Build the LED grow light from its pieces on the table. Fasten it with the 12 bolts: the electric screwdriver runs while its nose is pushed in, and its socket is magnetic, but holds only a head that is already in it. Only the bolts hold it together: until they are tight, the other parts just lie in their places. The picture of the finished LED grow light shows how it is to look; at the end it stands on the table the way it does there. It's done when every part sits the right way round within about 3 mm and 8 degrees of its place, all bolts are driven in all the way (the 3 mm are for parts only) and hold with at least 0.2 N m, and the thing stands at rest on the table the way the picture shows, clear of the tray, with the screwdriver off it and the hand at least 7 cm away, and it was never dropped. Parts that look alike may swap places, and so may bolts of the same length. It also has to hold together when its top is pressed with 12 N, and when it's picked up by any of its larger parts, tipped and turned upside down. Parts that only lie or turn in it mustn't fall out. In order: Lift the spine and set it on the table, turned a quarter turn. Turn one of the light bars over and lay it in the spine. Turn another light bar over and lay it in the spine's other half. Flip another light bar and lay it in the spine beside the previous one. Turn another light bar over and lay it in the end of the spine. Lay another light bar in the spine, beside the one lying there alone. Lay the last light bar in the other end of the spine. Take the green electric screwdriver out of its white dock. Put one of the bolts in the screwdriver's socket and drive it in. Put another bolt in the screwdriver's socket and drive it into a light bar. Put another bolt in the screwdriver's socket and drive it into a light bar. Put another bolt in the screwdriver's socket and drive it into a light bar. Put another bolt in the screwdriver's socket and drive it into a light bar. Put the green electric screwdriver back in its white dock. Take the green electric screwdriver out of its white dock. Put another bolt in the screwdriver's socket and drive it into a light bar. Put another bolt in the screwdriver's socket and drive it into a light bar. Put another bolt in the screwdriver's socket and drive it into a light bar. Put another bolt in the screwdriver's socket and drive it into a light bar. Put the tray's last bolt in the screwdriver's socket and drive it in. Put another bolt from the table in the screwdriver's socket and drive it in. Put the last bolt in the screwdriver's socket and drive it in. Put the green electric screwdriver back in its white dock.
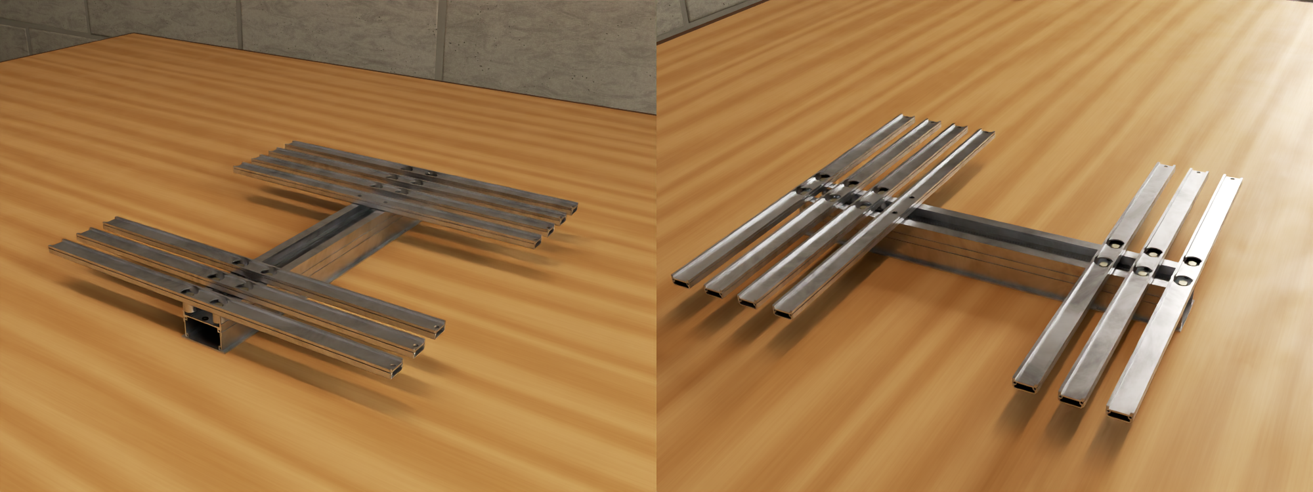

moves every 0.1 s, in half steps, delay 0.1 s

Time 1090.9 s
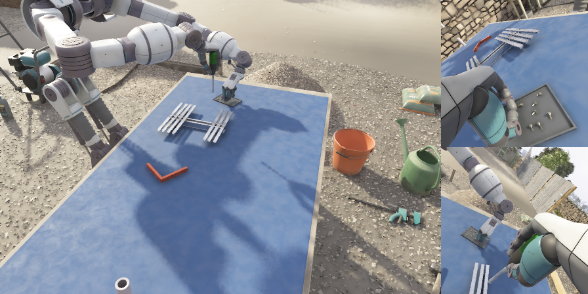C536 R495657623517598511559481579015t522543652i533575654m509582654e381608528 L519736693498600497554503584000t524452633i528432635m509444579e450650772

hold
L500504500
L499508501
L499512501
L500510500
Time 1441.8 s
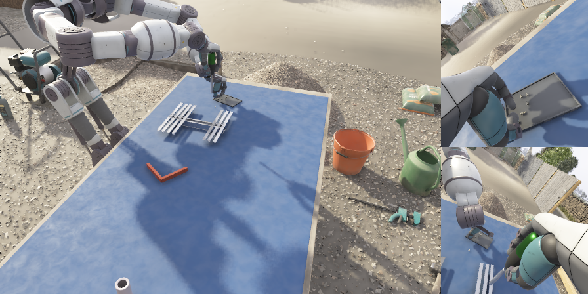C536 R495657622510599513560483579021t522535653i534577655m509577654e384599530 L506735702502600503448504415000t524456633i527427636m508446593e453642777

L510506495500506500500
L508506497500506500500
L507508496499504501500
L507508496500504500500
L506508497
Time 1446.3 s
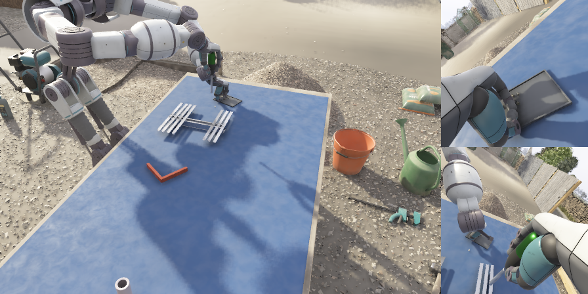C536 R495657622510599513560483579021t521535653i534577655m509577654e383599530 L508739700502600503444504417000t524450633i528434635m509445585e454643775

L500494500t501497499m500500499
L500492500i501503498m500500498
L500490500t501496498i501504498m500499497
L500490500t500498499i500502499
L500490500m501500500
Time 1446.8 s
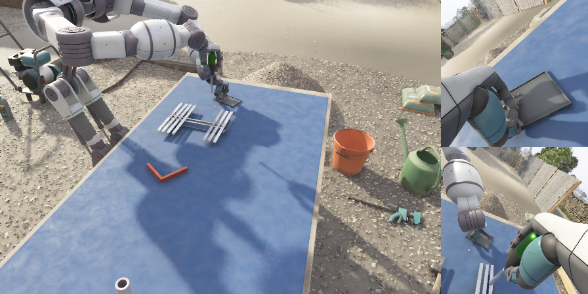C536 R495657622510599513560483579021t521535653i534577655m509577654e383599530 L508737700502600503444504417000t524450633i528434635m509445582e454642775

L500492500m500501502
hold
Rt503528491
hold
hold
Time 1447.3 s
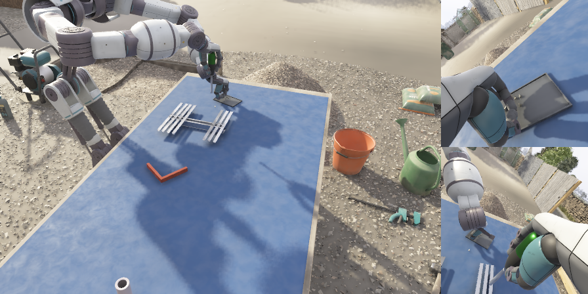C536 R495657622510599513560483579021t521535653i534577655m509577654e383599530 L508736700502600503444504417000t524450633i528434635m509446584e454642775

Rt504528491 Lt501498499
hold
hold
hold
hold
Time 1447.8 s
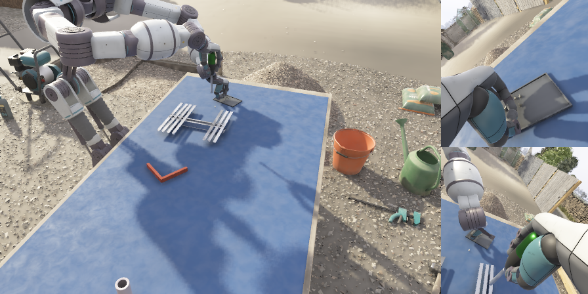C536 R495657622510599513560483579021t521535653i534577655m509577654e383599530 L508736700502600503444504417000t524450633i528434635m509446584e454642775

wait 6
Li501503499
hold
hold
L499496501t500497499
L500492500
L500482500500502500500
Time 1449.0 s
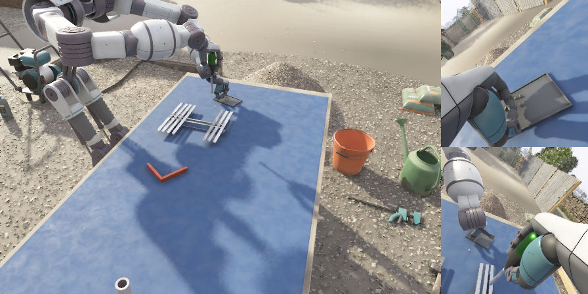C536 R495657622510599513560483579021t521535653i534577655m509577654e384599530 L508735700502600503444504417000t524450633i528435635m509446584e454641776

L500472500
L500464497499510501500i500503498
L501460493499518501500e502472518
L502460489499530501500
L502464483499542501500
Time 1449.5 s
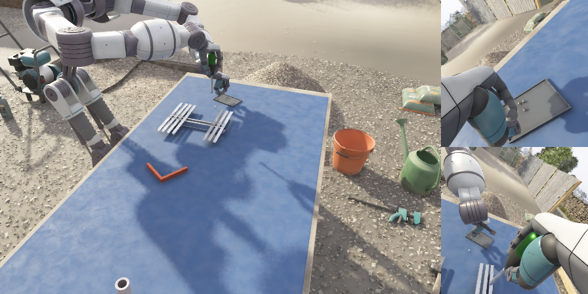C536 R495657622510599513560483579021t521535653i534577655m509577654e384600530 L509727699502600503434503425000t524450633i528435635m509446584e454636779

L502468477499552501500e492464531
L504470476499560501500
L505470474499562501500
L504474476497564503500e486468541
L505472474496564502500t501497499
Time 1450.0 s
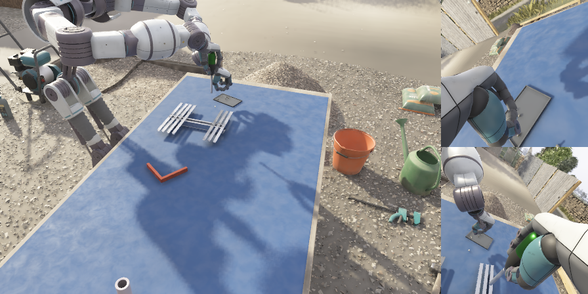C536 R495657622510599513560483579021t521535653i534577655m509577654e383599530 L509720693501600502406501466000t524450633i528435635m509446584e452628787

L504470476497562500500
R500496503500498500500 L502472474500560497500e487472532
R502496507500494500500t505528491 L502474477505556491500
R508496515500488500500 L501476476509552484500
R511496524500482500500 L499478477515546475500
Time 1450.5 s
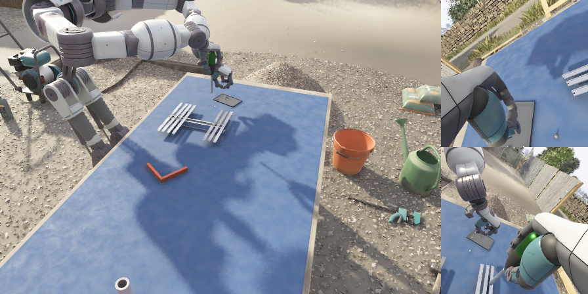C536 R496657624509599514555483582021t522535653i534577655m509577654e385600531 L510712686510599506403508521000t524450633i528435635m509446584e449622794

R517494535500474500500 L498480479520540467500e501494499
R520494546500468500500 L494484480524536460500
R523492552500462500500 L492486479526536455500
R521492553501460501500e564522555 L491490480527534454500e504510490
R523490554503460500500 L494488483527534454500
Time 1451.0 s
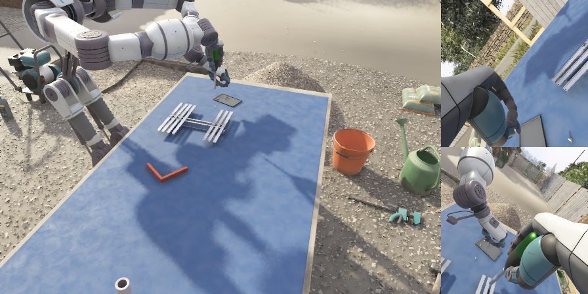C536 R501655636505598517528482594021t522535653i534577655m509577654e398607541 L511707681548586518422532554000t524450633i528435635m509446584e450622792

R524490556501460499500 L495486482527534454500
R524494556500460500500 L494490483527534454500
R524490556500460500500t504528491e568504580 L494492483527534454500e501508496
R523492560500462500500 L495490487526534455500
R522494564500466500500 L497490486526534455500
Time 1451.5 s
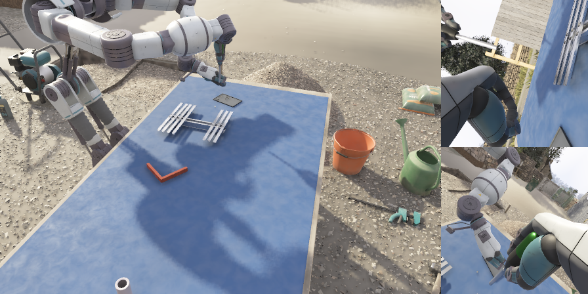C536 R507653651499598519494481598021t522535653i534577655m509577654e414610560 L511703677582556515457540581000t524450633i528435635m509446584e450624791

R519502573499474501500e553500583 L497492489526534455500e499504501
R517506579500482500500 L498492487526534455500
R511510579499488499500 L501492490524530460500
R508518571e526506552 L501494493520526467500
R504518554 L500496494515520475500e490510513
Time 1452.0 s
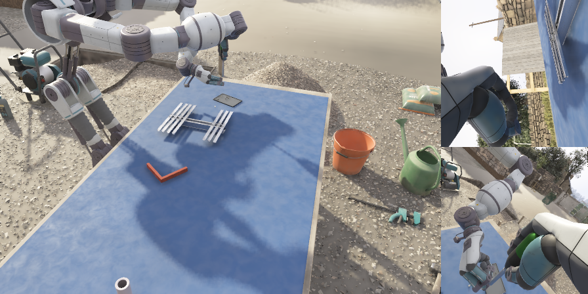C536 R510656668497598518481481596021t522535653i534577655m509577654e425612578 L511700674597525502490531594000t524450633i528435635m509446584e450625791

R502518535500500500500 L501496496509514484500
R501516517 L499500499505506491500e489514512
R502508507
R500502500 L500500500
R499502499
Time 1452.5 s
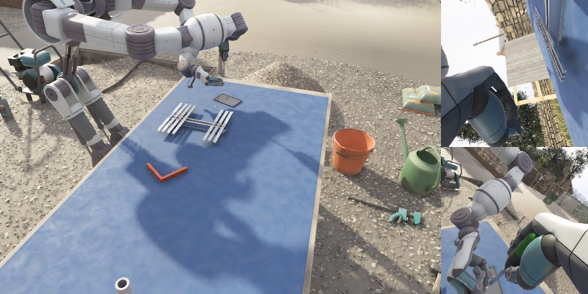C536 R510660673496598518481481596021t522535653i534577655m509577654e426613582 L511699673598517497498527596000t524450633i528435635m509446584e448627793

hold
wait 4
Rm500492497
hold
Le488520513
Le477536522
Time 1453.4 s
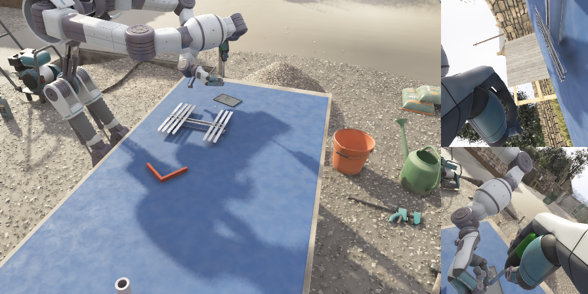C536 R510660673497598518481481596021t522535653i534577655m509577654e426613581 L512699673598518497498527596000t524450633i528435635m509446584e448628794

Le473544526
L500498500499502499500e472540523
Le472540521
Le471538519
L499500501e472538518
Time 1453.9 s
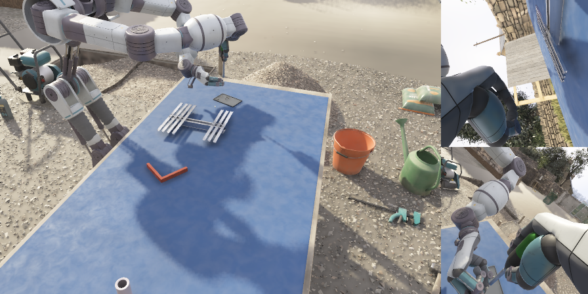C536 R510660673497598518481481596021t522535653i534577655m509577654e426613581 L512699673598518496499528596000t524450633i528435635m509446584e441638800

Le472538515
Le472538515
Le472536512
Le472538512
Le472538509
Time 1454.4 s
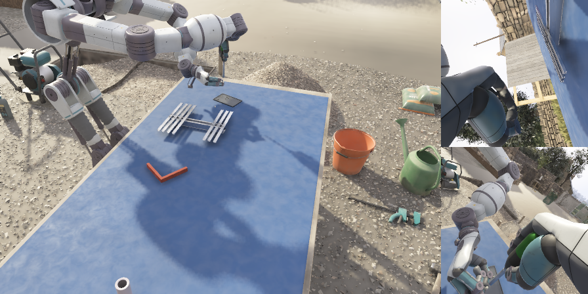C536 R510660673497598518481481596021t522535653i534577655m509577654e426613581 L512699673598518496499528596000t524450633i528435635m509446584e434648803

Le472538509
Le471538508
Le472538507
Le473536505
hold
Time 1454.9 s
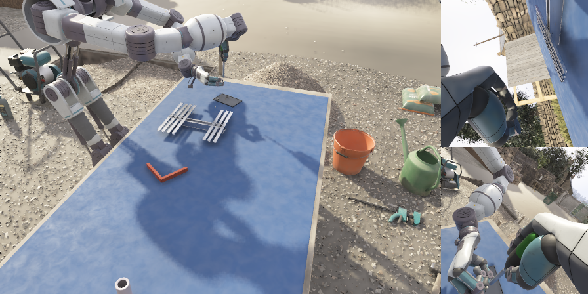C536 R510660673496598518481481596021t522535653i534577655m509577654e426613581 L511699673598518496499528596000t524450633i528435635m509446584e427657805

L500498500
R500498500
hold
hold
hold
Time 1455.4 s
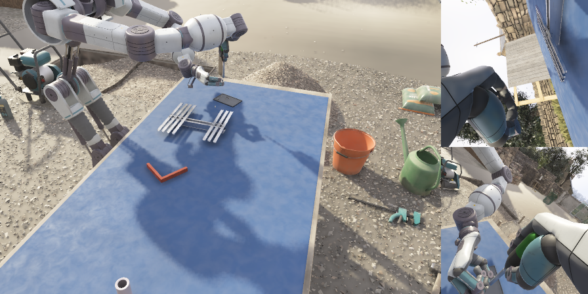C536 R510660673496598518481481596021t522535653i534577655m509577654e426613581 L512699673598517496499528596000t524450633i528435635m509446584e426658805

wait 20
Rt503528491
R499502499
R499506499
R498512496t504528491
R498518496501500499500 Li501504498
R498518496
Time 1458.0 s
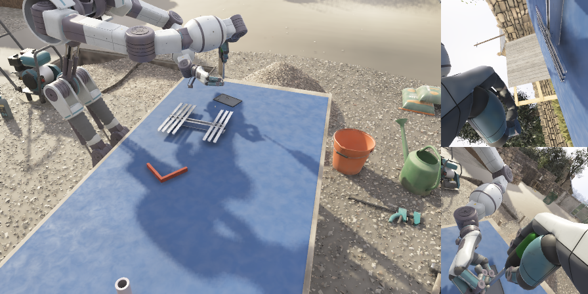C536 R510663672497598519481481596021t521535653i534577655m509577654e426615581 L512699673598517496499528596000t524450633i528435635m509446584e426658805

R499514499e497502497
R500504500
R500500500
hold
hold
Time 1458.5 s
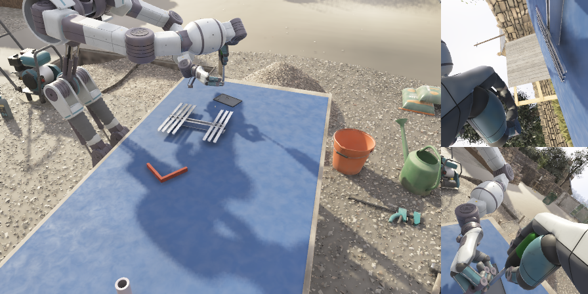C536 R510665672497598519481481596021t521535653i534577655m509577654e426616580 L511699673598517496499528596000t524450633i528435635m509446584e426658805

hold
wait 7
R499500501
hold
hold
R501498501
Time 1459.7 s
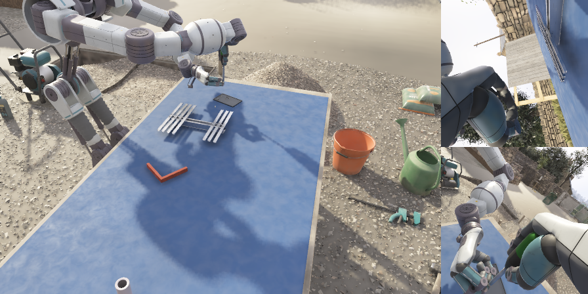C536 R510665672497598519481481596021t521535653i534577655m509577654e426616580 L512699673598517496499528596000t524450633i528435635m509446584e426658805

hold
R500500500
R500500500
R500500500t505528491
hold
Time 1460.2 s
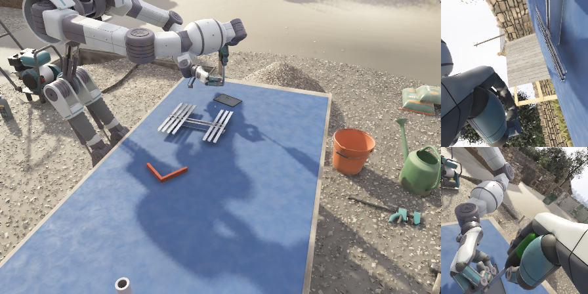C536 R510665672497598519481481596021t521535653i534577655m509577654e426616581 L512699673598517496499528596000t524450633i528435635m509446584e426658805

R499500501
hold
hold
R500500500
hold
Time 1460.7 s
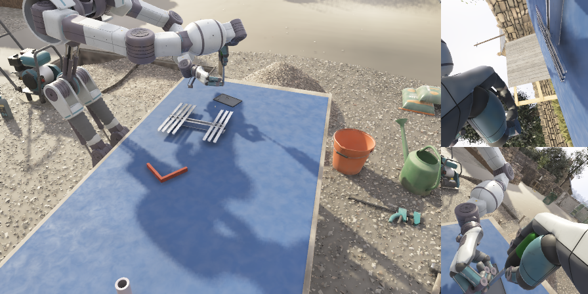C536 R510666673497598519481481596021t522535653i534577655m509577654e426616581 L512699673598517496499528596000t524450633i528435635m509446584e426658805

R501500501
R500498500t504528491
hold
hold
hold
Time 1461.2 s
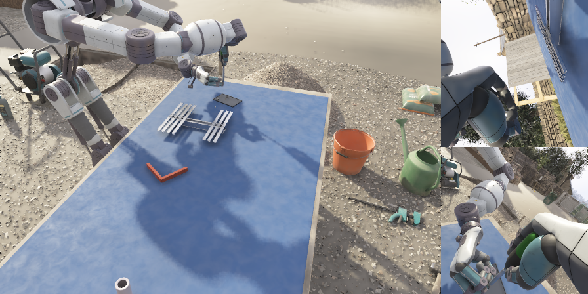C536 R510666673497598519481481596021t522535653i534577655m509577654e426616581 L512699673598517496499528596000t524450633i528435635m509446584e426658805

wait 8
R500500500500506500500
R500500500500516500500
R497500500500526500500
R496498499500532500500m500491496
R496498499501534499500
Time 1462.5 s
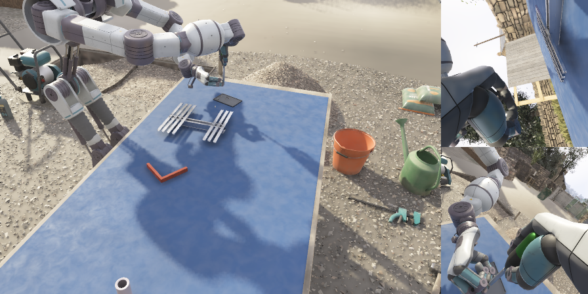C536 R510666673499598519494481598021t521535653i534577655m509577654e423616575 L512699673598517496499528596000t524450633i528435635m509446584e426658805

R497498500501534499500e477484457
R497500500501532499500
R497498500500532500500
R496502499500532500500
R497498500501534499500e484464471
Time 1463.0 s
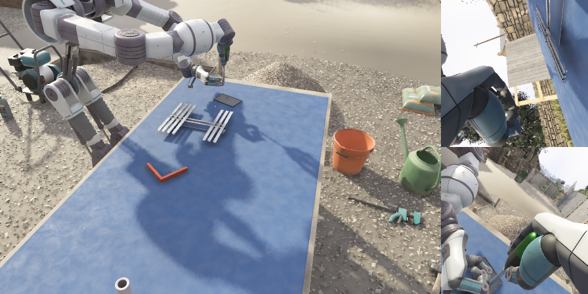C536 R510666673505598518522482596021t521535653i534577655m509577654e418611566 L511699673598517496499528596000t524450633i528435635m509446584e426658805

R497498500501534499500
R497498500500534500500
R499500501500532500500e493444487
R499498501500532500500
R497498500500532500500
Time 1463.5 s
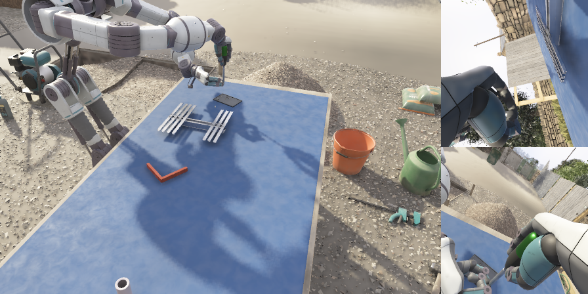C536 R510666673510598516548481586021t521535653i534577655m509577654e416598562 L511699673598517496499528596000t524450633i528435635m509446584e426658805

R497496500500532500500
R497498500500532500500e498410520
R496500502500532500500
R497498503500532500500
R497504503500532500500
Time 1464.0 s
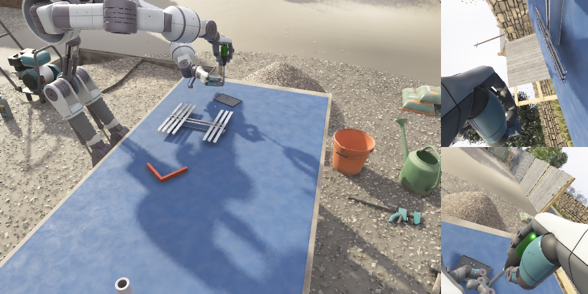C536 R510666673514598512572481566021t521535653i534577655m509577654e415578566 L511699673598517496499528596000t524450633i528435635m509446584e426657805

R500502500499534499500
R500500500499534499500e504512501
R499500501500534500500
R497498503500532500500
R499498504500532500500
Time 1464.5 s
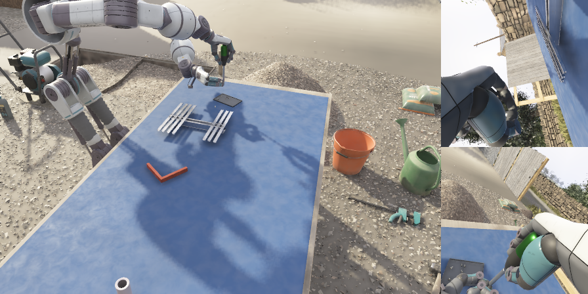C536 R510666673517598508588481543021t521535653i534577655m509577654e416581566 L512699673598517496499528596000t524450633i528435635m509446584e426658805

R500500503499532499500
R500500503497534500500e515508519
R499500501497534500500
R497500503500534500500t505528491e516500526
R500498503500532500500
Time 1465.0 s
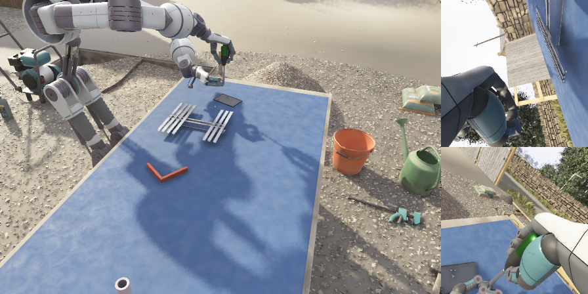C536 R510666673519598503596481519021t521535653i534577655m509577654e419584570 L511699673598517496499528596000t524450633i528435635m509446584e426658805

R500500503499532501500
R499500501497532500500
R499500501497534500500e518498536
R500500503497534500500
R500500503499528501500
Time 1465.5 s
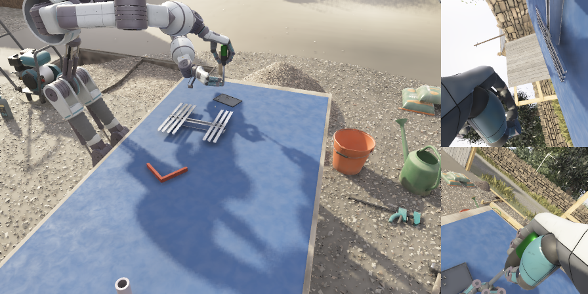C536 R510666673519598497597481488021t522535653i534577655m509577654e423584578 L512699673598517496499528596000t524450633i528435635m509446584e426658805

R499500504499516501500
R500498500
R499494499
R499492499t504528491
R499488501e499488501
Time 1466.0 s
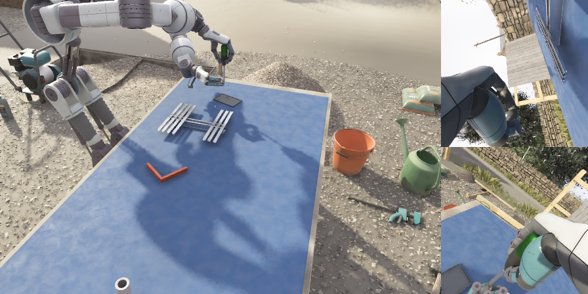C536 R510665673518598495596481481021t522535653i534577655m509577654e425584581 L512699673598517496499528596000t524450633i528435635m509446584e426658805

R499484501
R500476500
R500470500
R500474500
R497482500
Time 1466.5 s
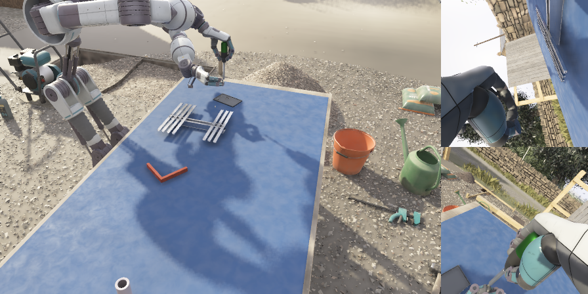C536 R510660673518598495596481481021t522535653i534577655m509577654e424581581 L512699673598517496499528596000t524450633i528435635m509446584e426658805

hold
hold
hold
hold
R500498500
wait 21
R500502500e499496501
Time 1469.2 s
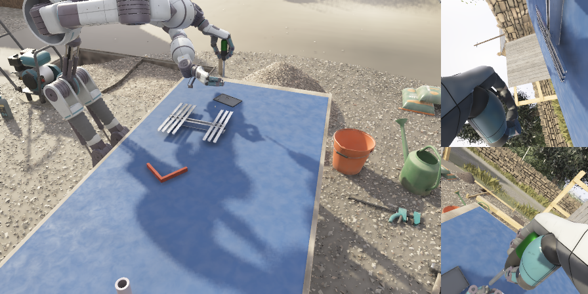C536 R510659673518598495596481481021t522535653i534577655m509577654e424580580 L512699673598517496499528596000t524450633i528435635m509446584e426658805

R500508500
R500516500
R497526500
R500522500
R500514500
